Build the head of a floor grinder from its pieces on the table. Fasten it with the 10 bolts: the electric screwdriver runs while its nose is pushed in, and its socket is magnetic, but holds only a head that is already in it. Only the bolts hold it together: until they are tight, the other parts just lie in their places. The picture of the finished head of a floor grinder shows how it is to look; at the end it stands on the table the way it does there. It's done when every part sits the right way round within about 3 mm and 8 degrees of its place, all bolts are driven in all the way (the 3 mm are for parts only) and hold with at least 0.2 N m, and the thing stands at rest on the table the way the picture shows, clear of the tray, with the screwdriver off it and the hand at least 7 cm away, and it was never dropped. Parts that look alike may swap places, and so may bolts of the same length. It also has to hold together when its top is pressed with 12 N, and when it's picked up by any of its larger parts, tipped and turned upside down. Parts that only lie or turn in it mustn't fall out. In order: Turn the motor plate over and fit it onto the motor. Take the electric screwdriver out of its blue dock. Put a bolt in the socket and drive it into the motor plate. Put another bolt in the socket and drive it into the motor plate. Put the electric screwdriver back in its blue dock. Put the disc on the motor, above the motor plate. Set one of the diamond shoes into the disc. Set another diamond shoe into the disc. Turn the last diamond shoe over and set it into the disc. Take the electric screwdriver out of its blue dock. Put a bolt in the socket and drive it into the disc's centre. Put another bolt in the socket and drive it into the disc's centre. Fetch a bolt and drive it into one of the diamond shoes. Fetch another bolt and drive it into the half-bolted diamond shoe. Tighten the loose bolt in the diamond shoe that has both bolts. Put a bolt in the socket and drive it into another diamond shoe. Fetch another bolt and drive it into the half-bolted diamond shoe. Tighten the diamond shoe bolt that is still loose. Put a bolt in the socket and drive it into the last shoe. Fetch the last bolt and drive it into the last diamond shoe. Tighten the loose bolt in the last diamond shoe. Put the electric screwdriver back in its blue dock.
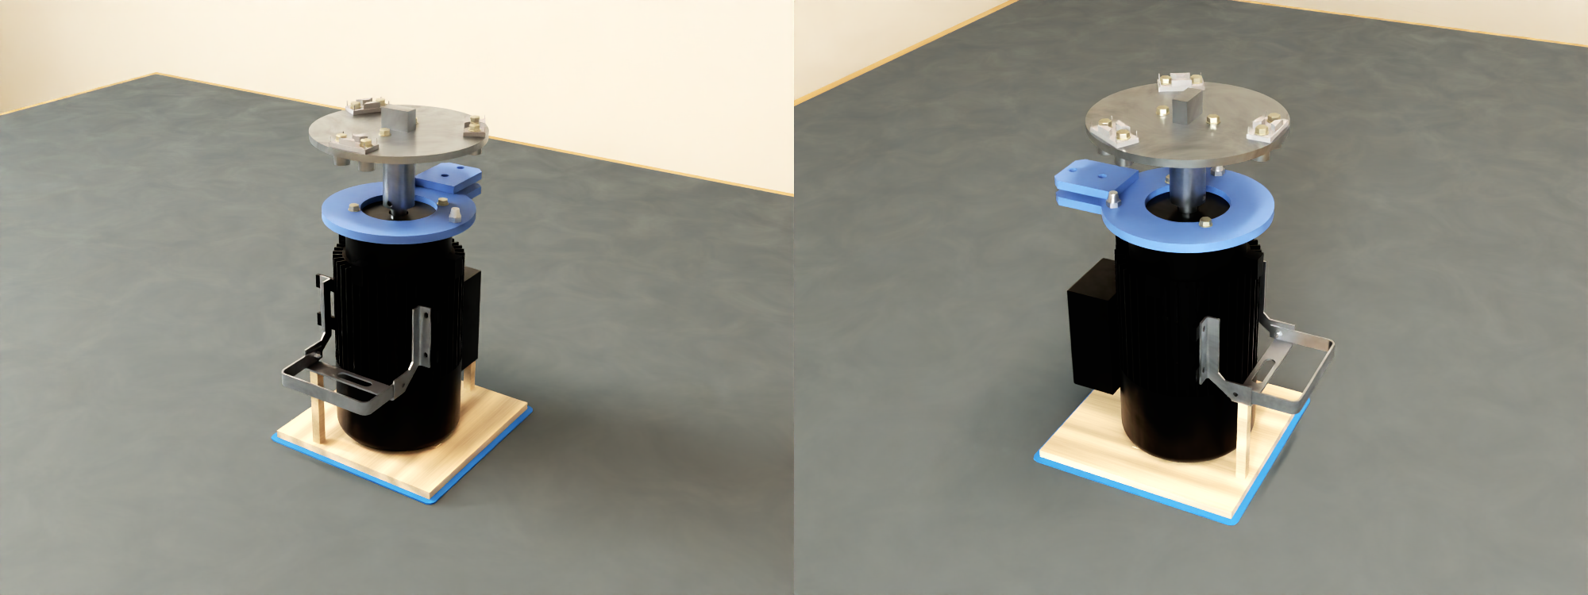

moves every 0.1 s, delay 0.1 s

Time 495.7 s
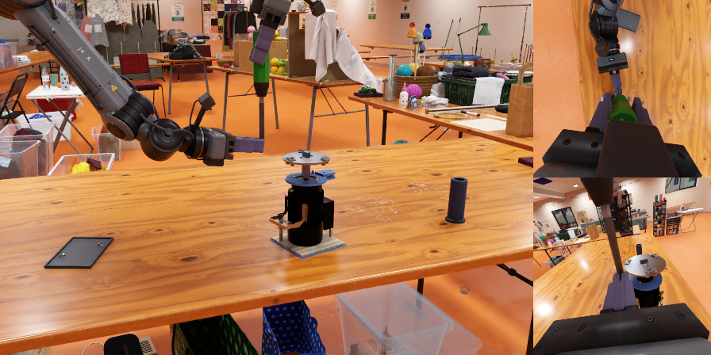C516 R498564522588517545546497411001e396485482 L495521520466594497489499599037e585444553

L500498500
hold
hold
hold
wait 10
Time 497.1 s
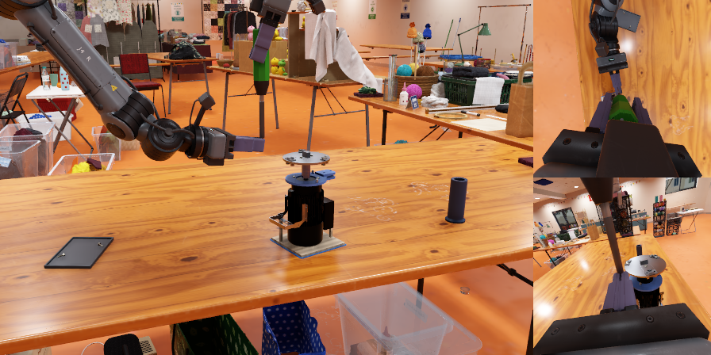C516 R498564522588517545546497411001e396485482 L495521520466594497489499599037e585444553

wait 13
R500500500500500500514
R500500500500500500510
hold
hold
hold
hold
hold
